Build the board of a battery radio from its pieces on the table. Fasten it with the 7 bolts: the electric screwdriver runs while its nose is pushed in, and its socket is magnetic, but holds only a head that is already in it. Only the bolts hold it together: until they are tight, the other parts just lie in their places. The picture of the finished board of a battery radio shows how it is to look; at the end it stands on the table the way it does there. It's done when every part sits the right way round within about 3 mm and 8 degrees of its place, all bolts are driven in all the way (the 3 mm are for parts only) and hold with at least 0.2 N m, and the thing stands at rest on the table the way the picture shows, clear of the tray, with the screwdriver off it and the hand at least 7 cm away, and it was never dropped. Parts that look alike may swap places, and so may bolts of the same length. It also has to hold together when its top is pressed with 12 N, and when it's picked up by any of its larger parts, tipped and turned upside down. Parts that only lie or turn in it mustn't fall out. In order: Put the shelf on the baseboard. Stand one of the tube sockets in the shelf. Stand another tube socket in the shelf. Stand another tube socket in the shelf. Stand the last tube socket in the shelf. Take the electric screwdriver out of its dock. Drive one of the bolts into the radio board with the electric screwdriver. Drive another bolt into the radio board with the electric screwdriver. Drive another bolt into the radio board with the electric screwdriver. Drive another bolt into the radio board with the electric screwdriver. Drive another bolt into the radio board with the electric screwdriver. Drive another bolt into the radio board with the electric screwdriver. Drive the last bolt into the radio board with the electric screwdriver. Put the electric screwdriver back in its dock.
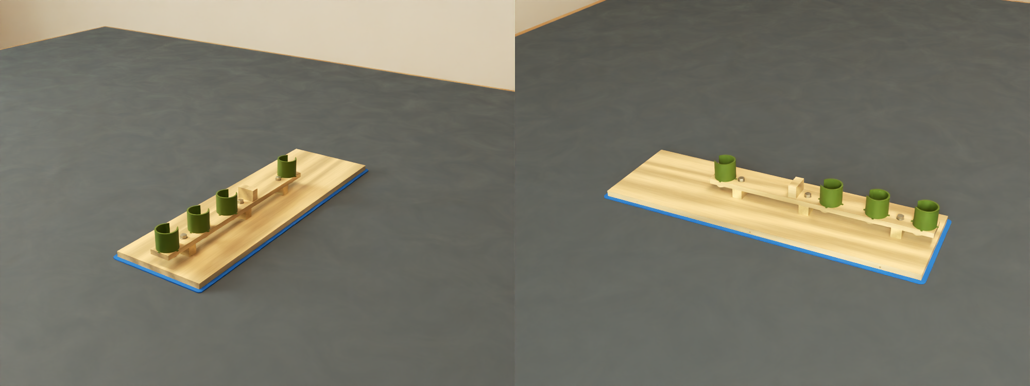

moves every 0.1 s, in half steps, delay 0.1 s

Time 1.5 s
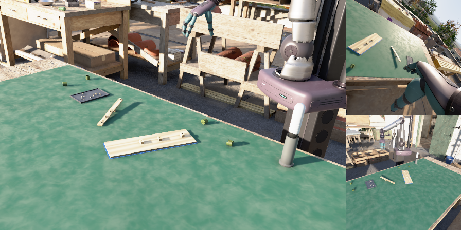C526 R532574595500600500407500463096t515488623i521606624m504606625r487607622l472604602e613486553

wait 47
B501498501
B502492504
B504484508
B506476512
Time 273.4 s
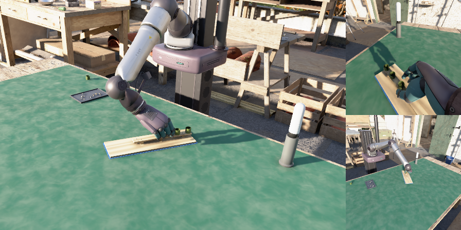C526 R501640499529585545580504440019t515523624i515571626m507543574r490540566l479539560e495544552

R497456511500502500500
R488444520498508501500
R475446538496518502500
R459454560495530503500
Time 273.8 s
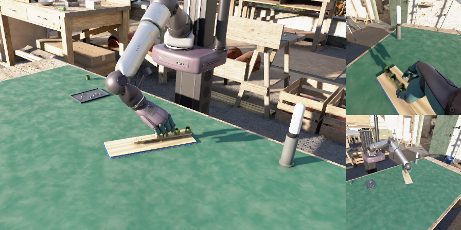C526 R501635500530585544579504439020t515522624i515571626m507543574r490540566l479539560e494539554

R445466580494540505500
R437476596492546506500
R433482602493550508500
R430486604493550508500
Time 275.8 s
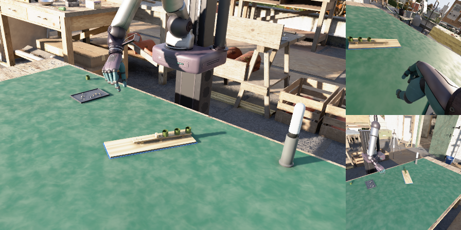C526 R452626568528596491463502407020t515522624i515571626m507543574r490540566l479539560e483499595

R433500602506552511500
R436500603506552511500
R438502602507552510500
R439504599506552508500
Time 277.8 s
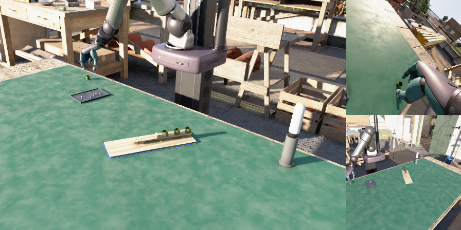C526 R401634641500600498401500516020t515522624i515571626m507543574r490540566l479539560e460511599

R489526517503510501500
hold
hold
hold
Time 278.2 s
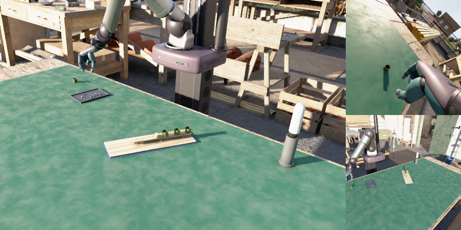C526 R398638645500600500403500524020t515522624i515571626m507543574r490540566l479539560e455516597

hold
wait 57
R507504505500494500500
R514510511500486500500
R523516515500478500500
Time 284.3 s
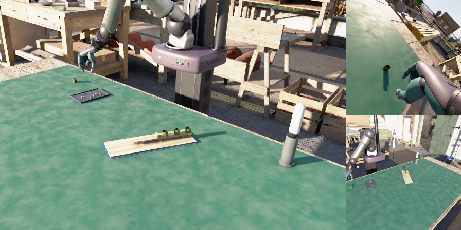C526 R398638645500600500403500524020t515522624i515571626m507543574r490540566l479539560e455516597

R527518518500474500500
R524522517500478500500
R518526513e472532499
R510524506
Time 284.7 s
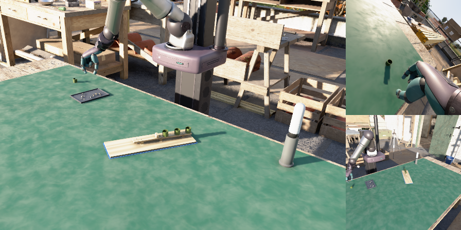C526 R402641647500600500401500512020t515522624i515571626m507543574r490540566l479539560e451519598

R505520502
R503514501
R501510502
hold
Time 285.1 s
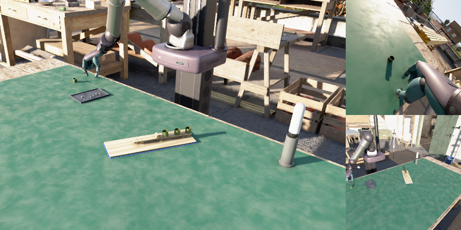C526 R403644648500600500400500509020t515522624i515571626m507543574r490540566l479539560e448523597

R500502500
hold
Rt500505500i500494499
hold
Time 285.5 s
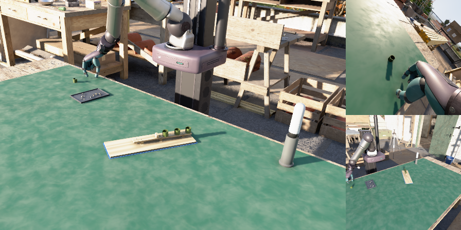C526 R403645648500600500400500509020t515522624i515571626m507543574r490540566l479539560e448524597

Ri500494500
Rt500504500i500496500
Ri500496500
Rt500504500i501495500
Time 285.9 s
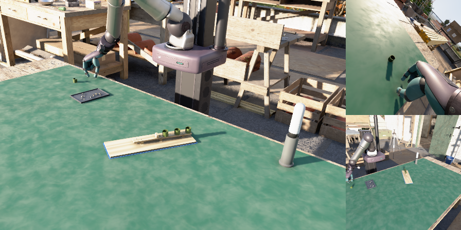C526 R403645648500600500400500509010t515528624i515564625m507543574r490540566l479539560e448524597

Rt500504500
Rt500504500i501496500
Rt499504500i500495500
Rt500504500
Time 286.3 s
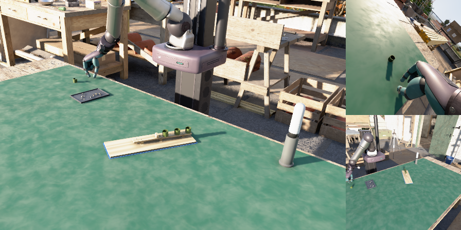C526 R403645648500600500400500509003t515533624i516559625m507543574r490540566l479539560e448524597

Rt500504500i500495500
Rt500504500i501495500
Rt500504500i501495500
Rt500504500
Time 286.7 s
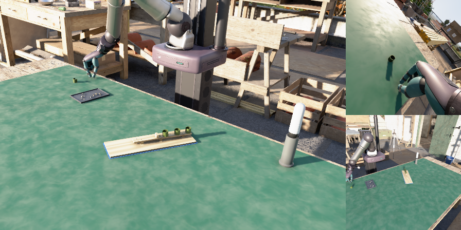C526 R403645648500600500400500509000t515537624i516553626m507543574r490540566l479539560e448524597

Rt500504500
hold
Rt500505498i500494498m500500499r500500499l500500499
Rt500507497i501491497m500500497r500500497l500500497
Rt501507497l501500497
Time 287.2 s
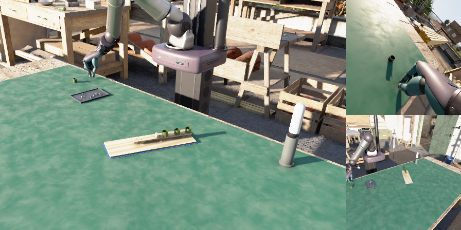C526 R403645648500600500400500509000t515540624i517551626m507543574r490540566l479539559e448524597

Rt501507498m500500497r500500497
Rm500500497r500500497l501501498
Rm500500497r500500497l500500498
Rm500500497r500500497l500500498
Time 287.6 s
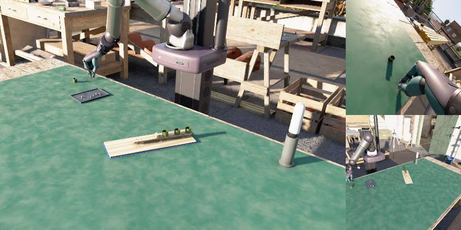C526 R403645648500600500400500509000t515540624i517550625m507544570r490540562l479540556e448524597

Rm500500497r500501497l500500498
Rm500500497l500501498
hold
Rm500501498r499501499l500501499
Rr499501499
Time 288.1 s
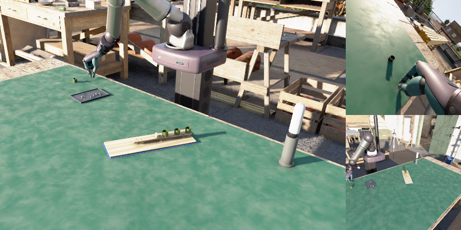C526 R403645648500600500400500509000t515540624i517550625m507544565r490541558l479541553e448524597

hold
Rr500501499
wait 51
R501488502t501505498i501496498m500500501r500500501
R498474501t500495500i499507501m500499505r500500502l500500502
R489456492500502500500t500485500i498520501m500500506r500498506l500499503
R474446480500506500500t500483500i498520500m500500506r500499504l501498506
